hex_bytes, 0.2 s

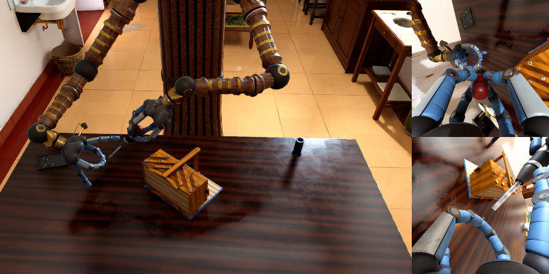R -410 1061 1026, 84 54 -5, 6 -18 -98, 0, tips 0 -7 162, 138 0 164, 0 6 162, -138 0 164. L -269 919 1064, -73 66 -20, 43 65 62, 28, tips 0 23 178, 23 -1 177, 0 -24 178, -24 0 178. Base. Camera 1982, 1 66 75, 100 -2 0

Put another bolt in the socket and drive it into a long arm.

800800800800800800FFF800800800800800800800800800800800800800800800800800800EF6800800800800800800812800800800800800800800800
